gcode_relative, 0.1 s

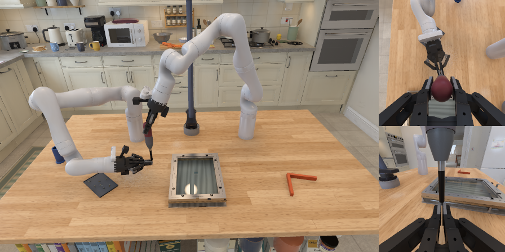R 388 -219 82, -22 96 -15, 97 23 0, 2. L 382 -197 276, -1 -43 -91, -100 3 0, 34. Camera 1246 -21 798, -86 1 -52, 2 100 -2

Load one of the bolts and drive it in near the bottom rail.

T1 G91 G1 X0.0 Y0.0 Z0.0 A0.0 B0.0 C0.0 S0.0
T2 G91 G1 X0.0 Y0.0 Z0.5 A0.0 B0.0 C0.0 S0.5
